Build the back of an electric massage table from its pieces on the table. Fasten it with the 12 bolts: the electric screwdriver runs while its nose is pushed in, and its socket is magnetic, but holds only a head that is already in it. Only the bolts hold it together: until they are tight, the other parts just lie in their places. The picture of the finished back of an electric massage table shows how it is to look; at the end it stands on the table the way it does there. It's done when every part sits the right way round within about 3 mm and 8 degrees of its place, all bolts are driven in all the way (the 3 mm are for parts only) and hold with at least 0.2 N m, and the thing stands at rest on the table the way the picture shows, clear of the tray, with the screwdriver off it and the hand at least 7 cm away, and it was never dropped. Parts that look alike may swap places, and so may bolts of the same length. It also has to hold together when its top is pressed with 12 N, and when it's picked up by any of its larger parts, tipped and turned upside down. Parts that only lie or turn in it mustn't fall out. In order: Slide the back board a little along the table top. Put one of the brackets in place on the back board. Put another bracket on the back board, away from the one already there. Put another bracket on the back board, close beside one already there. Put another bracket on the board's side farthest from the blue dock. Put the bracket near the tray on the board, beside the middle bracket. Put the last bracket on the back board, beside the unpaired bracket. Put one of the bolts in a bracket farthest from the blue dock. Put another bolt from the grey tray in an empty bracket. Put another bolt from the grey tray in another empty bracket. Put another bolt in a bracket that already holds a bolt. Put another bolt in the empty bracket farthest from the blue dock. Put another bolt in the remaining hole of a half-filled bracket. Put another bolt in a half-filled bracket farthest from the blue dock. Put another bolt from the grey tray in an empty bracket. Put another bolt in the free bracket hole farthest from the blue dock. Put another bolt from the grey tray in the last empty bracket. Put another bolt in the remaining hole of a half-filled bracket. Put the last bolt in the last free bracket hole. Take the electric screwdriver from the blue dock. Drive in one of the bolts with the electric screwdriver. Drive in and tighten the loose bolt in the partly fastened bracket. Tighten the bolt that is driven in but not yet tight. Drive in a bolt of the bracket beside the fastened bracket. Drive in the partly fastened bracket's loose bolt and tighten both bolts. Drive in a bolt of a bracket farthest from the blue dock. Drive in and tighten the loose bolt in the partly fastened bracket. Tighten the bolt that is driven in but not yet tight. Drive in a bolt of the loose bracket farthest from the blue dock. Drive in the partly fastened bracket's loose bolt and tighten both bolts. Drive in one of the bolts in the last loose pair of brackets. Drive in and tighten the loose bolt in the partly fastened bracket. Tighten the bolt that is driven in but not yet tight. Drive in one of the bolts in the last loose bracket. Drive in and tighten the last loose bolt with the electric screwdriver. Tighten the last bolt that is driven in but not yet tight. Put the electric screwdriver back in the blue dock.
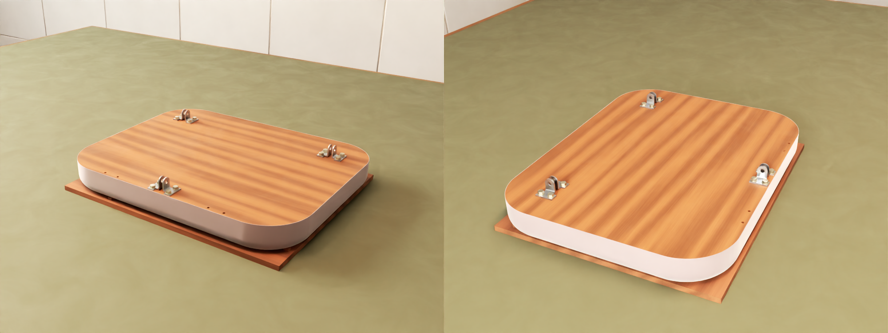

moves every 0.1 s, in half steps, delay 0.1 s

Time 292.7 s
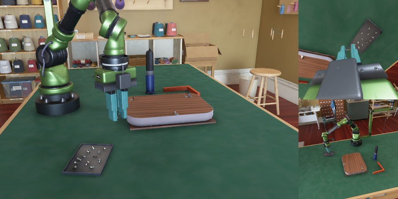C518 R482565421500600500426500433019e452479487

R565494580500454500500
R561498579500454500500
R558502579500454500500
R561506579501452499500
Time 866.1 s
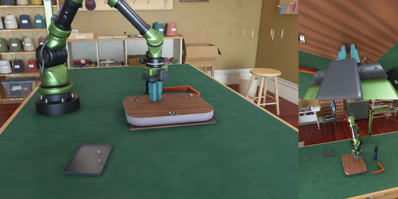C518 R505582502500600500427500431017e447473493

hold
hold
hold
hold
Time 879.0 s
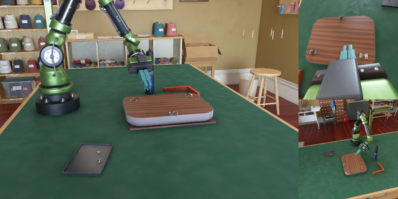C518 R496569502521574436404501471005e438467518

R463500491551552509500
R461504492553552504500
R463508493551550497500
R463510493549548493500
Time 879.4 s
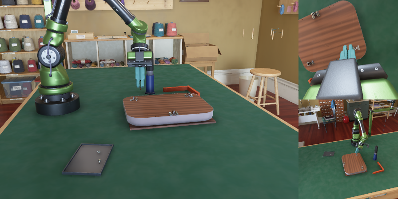C518 R489569500497594465400500508005e431464510

R467512495543544491500
R473514494538540488500
R477518496531534490500
R484520497525528490500
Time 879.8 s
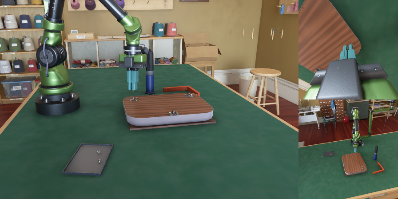C518 R482571499499600496408501539005e425462507

R489522498518520492500
R493522499511512494500
R497516500
hold
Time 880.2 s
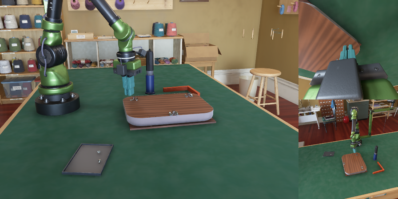C518 R480576499505600507414500551005e425462505

hold
hold
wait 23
R500502500
R500506503
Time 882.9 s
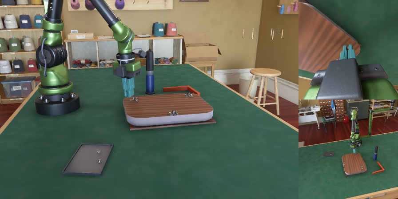C518 R480576499504600507414500550005e425462505

R500510503
R501512501
R500510500
R500508500
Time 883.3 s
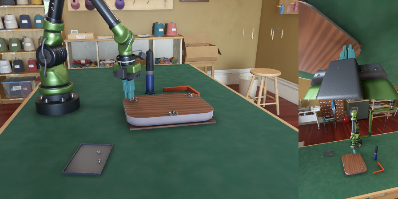C518 R480578499504600507414500550005e427463505

R501506501
R501504501
R500502500
R500504500
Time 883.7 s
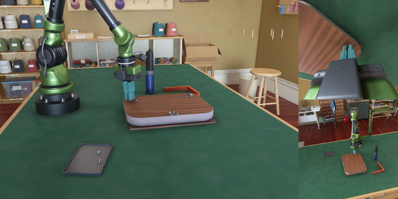C518 R481579499504600507414500550005e428463504

hold
R500504500
hold
R500502500
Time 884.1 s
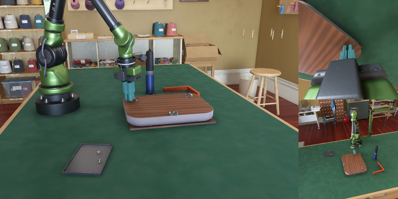C518 R481580499504600507414500550005e429463504

R500502500
hold
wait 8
R499500499
hold
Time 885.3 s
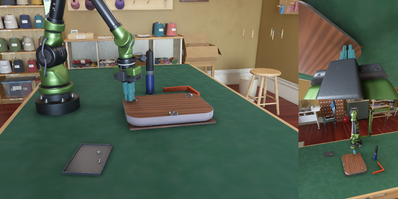C518 R481580499504600507414500550005e429463504

hold
R500502500
R500504500
R500504500
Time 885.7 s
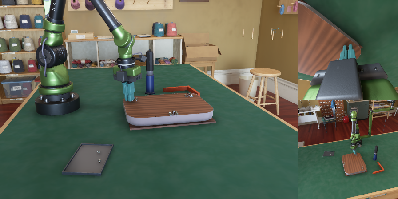C518 R480581499504600507414500550005e429464504

R500504500
hold
hold
hold
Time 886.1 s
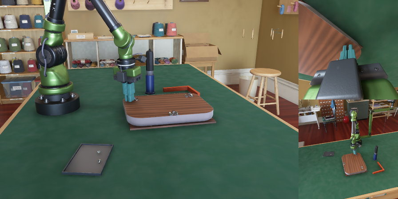C518 R480581499505600508414500550005e429464504

hold
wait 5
R500502500500500500509
hold
R500500503
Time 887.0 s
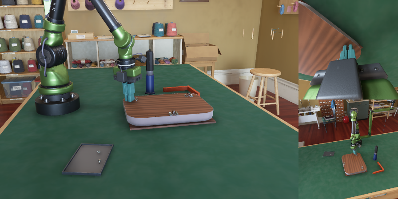C518 R480581499505600508414500550005e429464504

hold
hold
R500500500500500500509
hold
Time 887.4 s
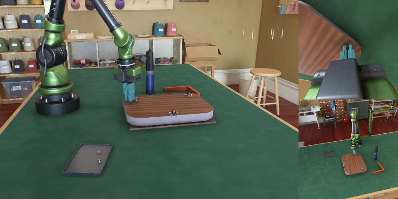C518 R480581499505600507414500550006e429464504

hold
hold
hold
hold
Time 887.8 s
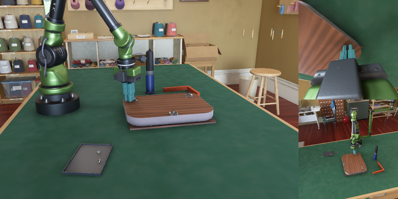C518 R480581499505600507414500550006e429464504

hold
hold
R500502500
hold
hold
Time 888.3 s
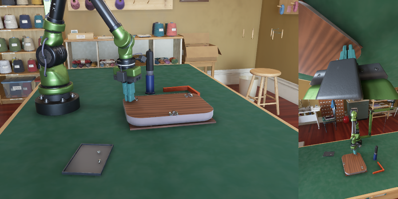C518 R480581499505600507414500550006e429464504

hold
hold
hold
hold
hold
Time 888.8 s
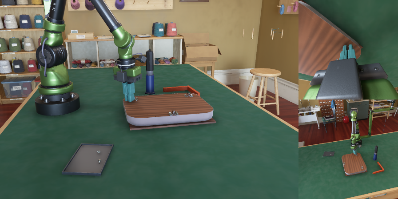C518 R480581499505600507414500550006e429464504

R500500500500500500514
R500500500500500500506
hold
hold
R500500500500500500497
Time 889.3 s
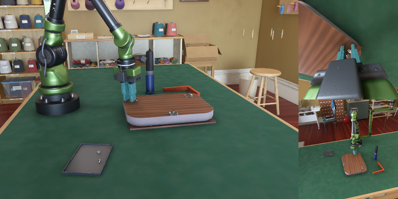C518 R480581499505600507414500550020e429464504

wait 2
R500500500500500500509
R501500499500500500497
R501500499500500500496
R500500500500500500509
hold
R500500500500500500497
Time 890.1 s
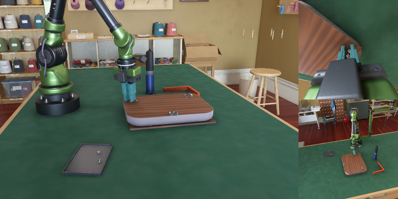C518 R481581499505600507414500550015e429464504

R500500500
R500500500500500500497
hold
hold
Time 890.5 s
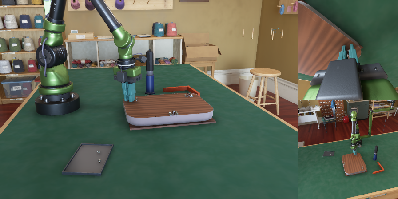C518 R481581499505600507414500550012e429464504

hold
R500500500500500500497
hold
hold
R500500500500500500496
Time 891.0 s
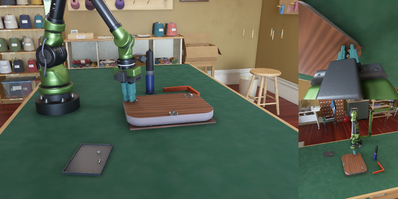C518 R481581499505600507414500550012e429464504

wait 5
R500500500500500500504
hold
hold
hold
R500500500500500500504
R500500500500500500504
R500500500500500500504
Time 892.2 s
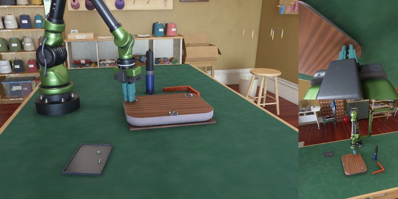C518 R481581499505600507414500550014e429464504

R500500500500500500497
hold
hold
R500500500500500500509
hold
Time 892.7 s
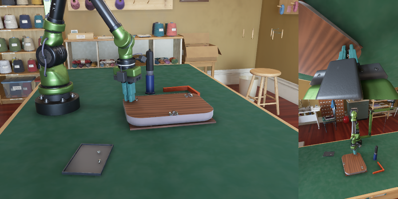C518 R481581499505600507414500550013e429464504

hold
R500500500500500500497
hold
hold
R500500500500500500496
R500500500500500500509
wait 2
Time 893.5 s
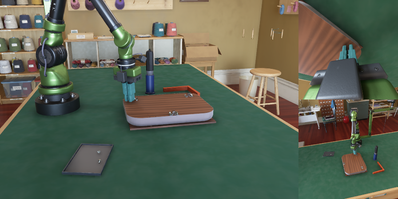C518 R481581499505600507414500550008e429464504

hold
hold
R500492500
R500482497500500500497
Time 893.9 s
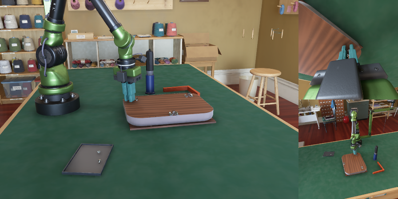C518 R480580499505600507414500550011e429463504

R500470492500508500509
R496460480500518500500
R489460458499534501500
R482464436499552501500
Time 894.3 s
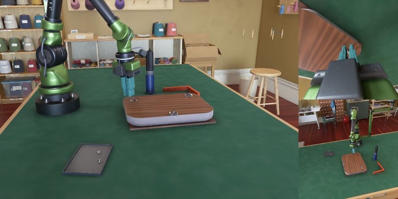C518 R479573494505600506421500562010e422462505

R479474422497560503500
R476482413499562504500
R475492408499560504500
R474498404499558501500
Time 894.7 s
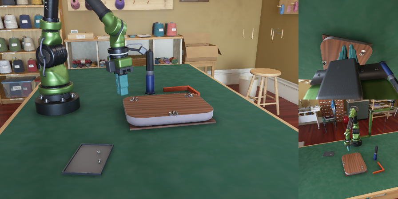C518 R475569476505600503456500590010e419461504

R474500404499558501500
R475502405497556503500
R478506405499556504500
R479510401500556503500
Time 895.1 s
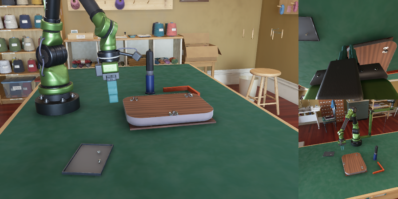C518 R469569456504600501497500600010e424463498

R481514402500556503500
R482516403499556504500e539522451
R482524406499556501500
R480532412499556501500
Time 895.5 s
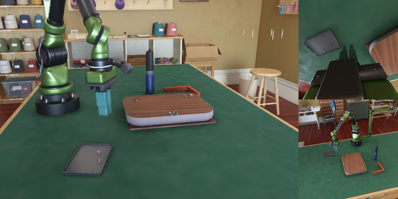C518 R465573435502600500539499592010e433468488

R482536424500550503500
R488534438500544503500
R493534456500536500500
R496536472500528500500
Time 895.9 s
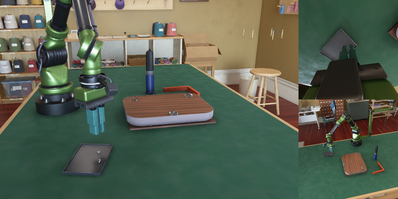C518 R462581421500600500567500574010e440475478

R498532485500520500500
R498526493499512501500
R498514496
hold
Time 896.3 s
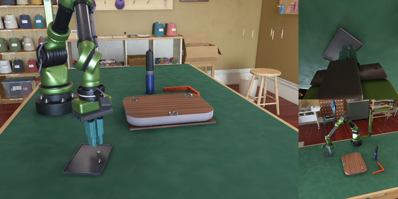C518 R462586419500600500574500567010e443478475

R500500500
hold
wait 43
R499494501
R499486501500500500508
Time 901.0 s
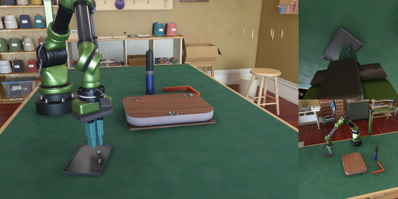C518 R462586419500600500574500567010e443478476

R500478497500492500500
R502474491500480500500
R503476481500464500500
R503486470500450500500
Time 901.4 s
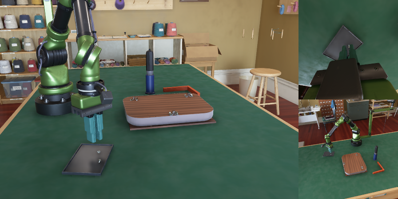C518 R462581417500600500563500577018e441477476

R504496463500442500500
R506502460500442500500e511520475
R507506463500446500500
R507510468500452500500e519524482
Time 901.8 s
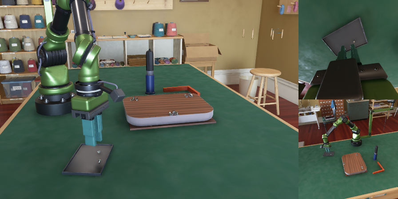C518 R463581409500600500527500596018e442480471

R504514471500458500500e521524486
R506518478500464500500e521524486
R503520484500476500500
R500520492499486499500
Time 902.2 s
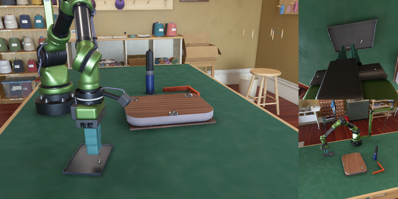C518 R464584404499600500501500600018e446485468

R498514496
R500506500500498500500
hold
R500500500
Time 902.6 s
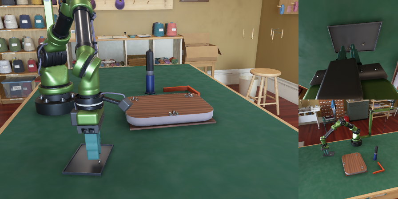C518 R464586404500600500498500600018e446486467

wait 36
R500502500
R500506500
R500510500500502500500
R499512501
R500512503
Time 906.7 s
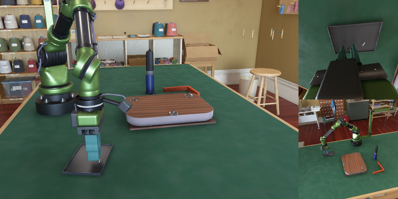C518 R464588404500600500499500600018e446487466

R501512501
R500510500
R501508499
R500506500
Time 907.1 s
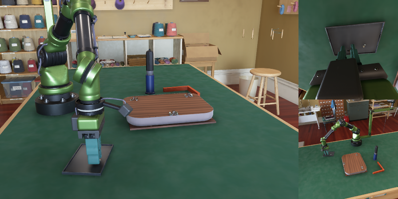C518 R464590404500600500499500600018e447488465

R500504500
R500504500
hold
R500504500
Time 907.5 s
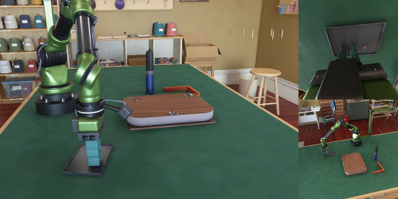C518 R464591404500600500499500600018e447488465

hold
hold
R500502500500500500496
hold
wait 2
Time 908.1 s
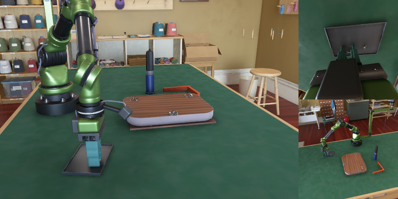C518 R464591404500600500499500600014e447488465

R500502500500500500496
hold
R500502500500500500497
hold
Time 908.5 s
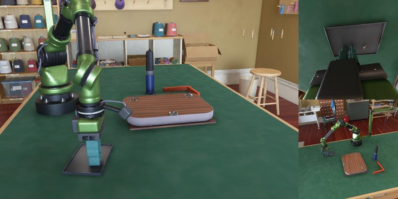C518 R464591404500600500499500600011e447488465

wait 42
R500498500
R500490500
R503476500500496500500
R507460504500484500500
R518452513500468500500
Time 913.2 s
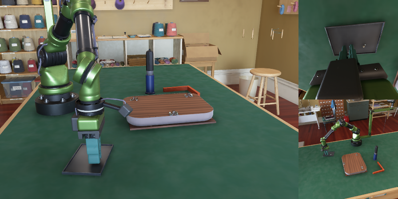C518 R464588404500600500496500600011e446486467

R536454529500448500500
R550458543500434500500
R559464551500428500500
R565470556500428500500
